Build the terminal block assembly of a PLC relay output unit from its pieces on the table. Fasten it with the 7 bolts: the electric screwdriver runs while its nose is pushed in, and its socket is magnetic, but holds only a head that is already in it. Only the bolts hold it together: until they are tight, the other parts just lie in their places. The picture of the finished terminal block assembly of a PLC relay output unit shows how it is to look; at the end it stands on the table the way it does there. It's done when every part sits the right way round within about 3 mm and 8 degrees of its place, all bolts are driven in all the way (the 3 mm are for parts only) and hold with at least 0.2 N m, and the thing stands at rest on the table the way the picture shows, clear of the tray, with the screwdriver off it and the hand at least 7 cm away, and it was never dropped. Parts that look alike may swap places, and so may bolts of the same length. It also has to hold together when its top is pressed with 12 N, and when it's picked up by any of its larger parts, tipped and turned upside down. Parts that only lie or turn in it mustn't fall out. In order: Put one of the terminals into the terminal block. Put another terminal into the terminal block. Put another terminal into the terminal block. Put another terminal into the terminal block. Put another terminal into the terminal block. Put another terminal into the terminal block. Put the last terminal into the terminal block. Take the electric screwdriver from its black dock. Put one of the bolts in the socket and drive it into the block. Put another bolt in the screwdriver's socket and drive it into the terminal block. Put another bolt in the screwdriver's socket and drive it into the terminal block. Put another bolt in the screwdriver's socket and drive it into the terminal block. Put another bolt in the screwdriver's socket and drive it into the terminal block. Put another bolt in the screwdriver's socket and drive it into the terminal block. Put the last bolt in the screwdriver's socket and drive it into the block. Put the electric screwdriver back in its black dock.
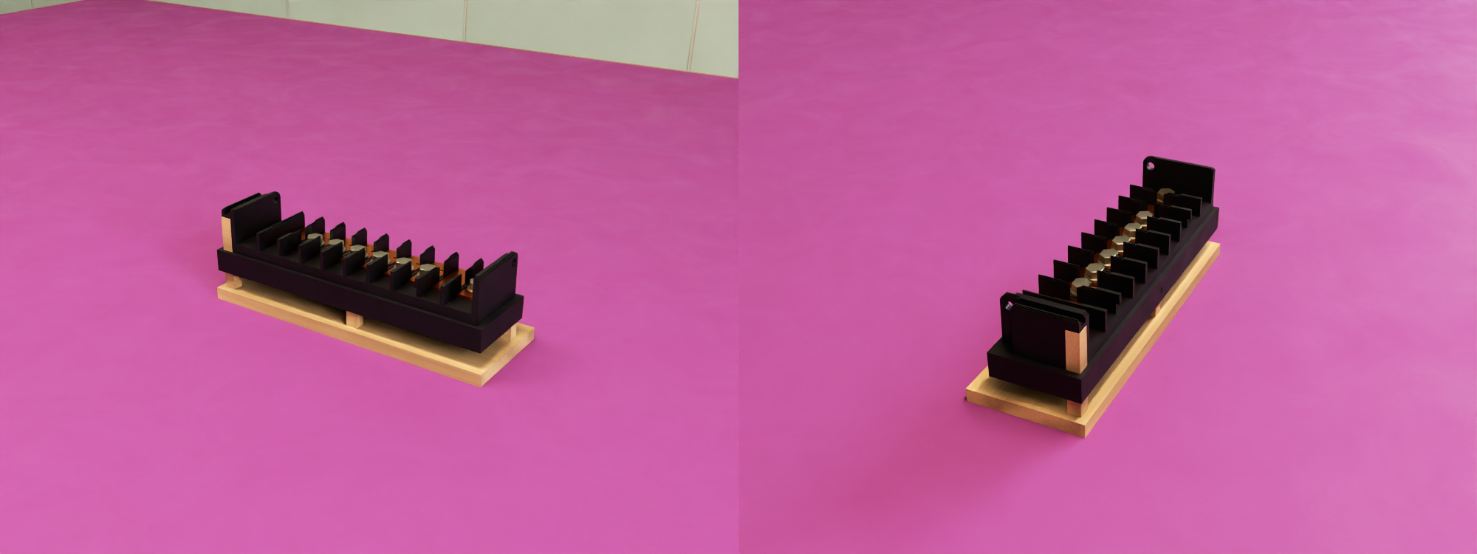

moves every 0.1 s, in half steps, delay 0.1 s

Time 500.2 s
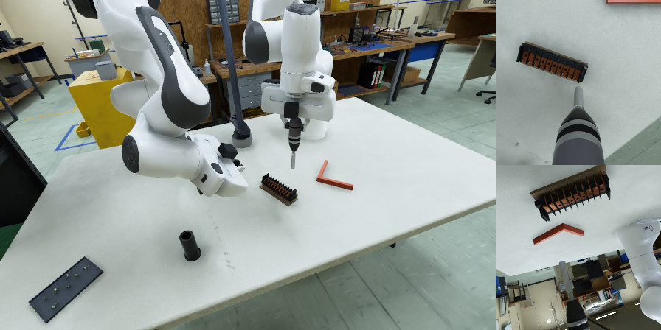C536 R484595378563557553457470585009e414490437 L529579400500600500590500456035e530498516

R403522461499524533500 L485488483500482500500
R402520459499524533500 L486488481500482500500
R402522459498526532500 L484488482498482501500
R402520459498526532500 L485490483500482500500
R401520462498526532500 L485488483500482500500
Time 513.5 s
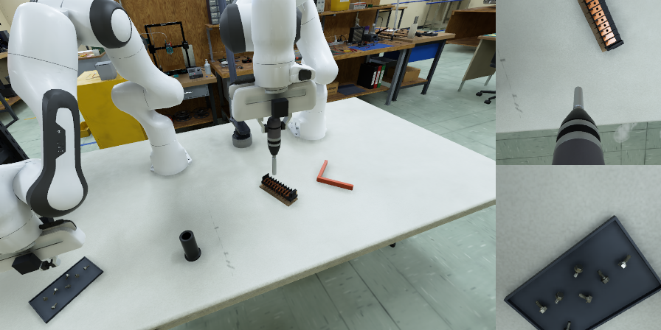C536 R365637331500600499597500526009e402506409 L513569382500600500597500523035e537497498

R496556498497530499500
R497540499497522499500
R499520498498512501500
R502508499500504500500
hold
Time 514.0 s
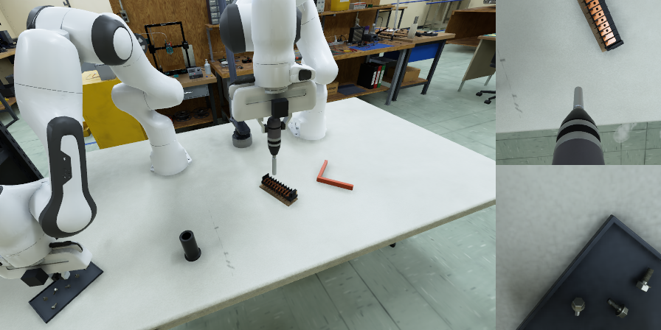C536 R365644330500600498599500512009e403512403 L513569382500600500597500523035e537497498

hold
R501500502
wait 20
R500502500500502500503
R498508501500508500503
R498514501500514500503
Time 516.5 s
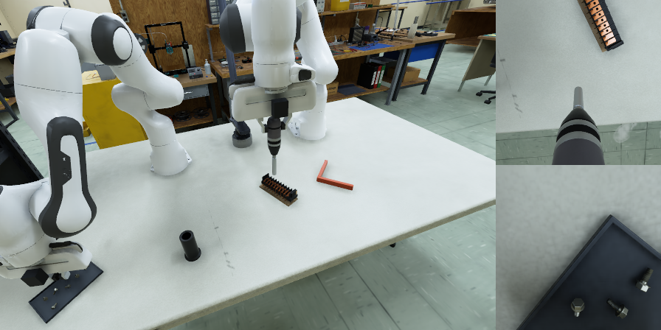C536 R365645331500600498600500508012e403512403 L513569382500600500597500523035e537497498

R497516499500512500496
R499514498
R500512500
R500510500
hold
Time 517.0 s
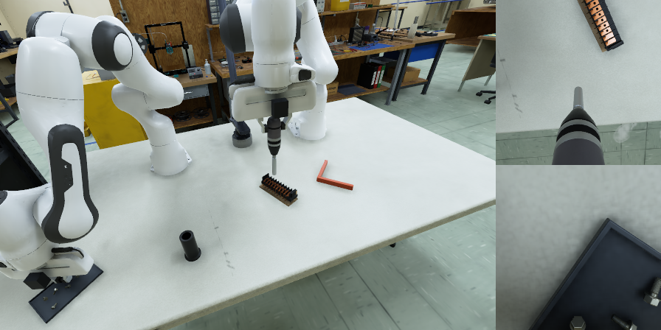C536 R364649331500600498600500504007e403515400 L513569382500600500597500523035e537497498

R500504500
hold
R500504500
hold
R500502500
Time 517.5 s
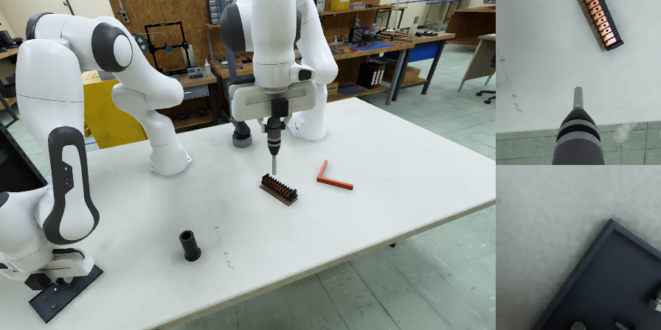C536 R364650331500600498600500504007e403515400 L513569382500600500597500523035e537497498

R500502500
hold
R500502500
hold
R500504500
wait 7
R500502500
R500500500
R500498500
hold
hold
R500498500500500500493
hold
hold
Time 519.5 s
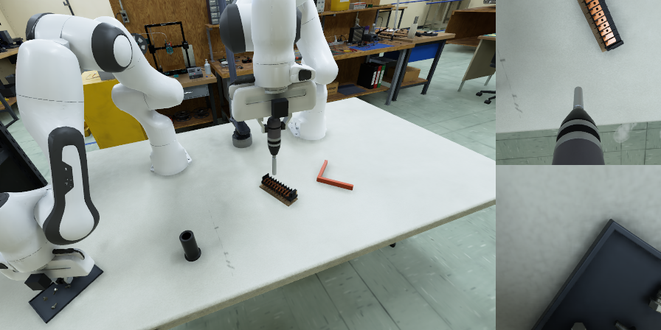C536 R364649331500600498600500504007e403515400 L513569382500600500597500523035e537497498

hold
hold
hold
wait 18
R502488499
R502464499
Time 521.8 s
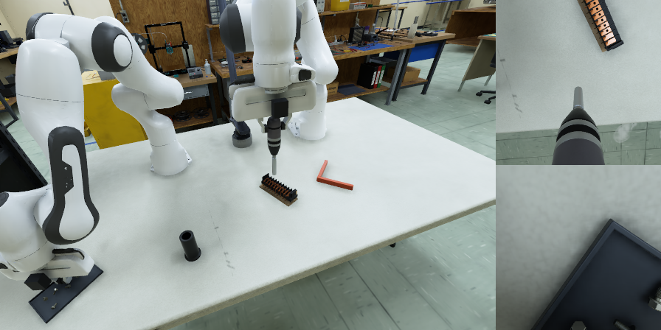C536 R364649331500600498600500504003e403514401 L513569382500600500597500523035e537497498

R515446502501504497500
R538444512505512490500
R563452522508516483500
R582454530511520479500
R595460536513524475500
